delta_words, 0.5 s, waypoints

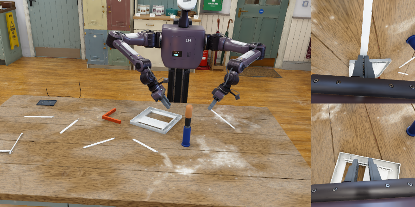R 101 731 1554, 61 79 -3, -19 11 -97, 22. L 345 733 1544, -47 88 2, -40 -20 -90, 2. Base. Camera 862, 2 42 91, 100 -4 0

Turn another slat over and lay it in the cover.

R right 28 up 69 near 17 tipnear 16 ccw 9 tipright 39 open 7 L left 55 up 91 near 5 tipaway 9 ccw 7 tipleft 40 close 2
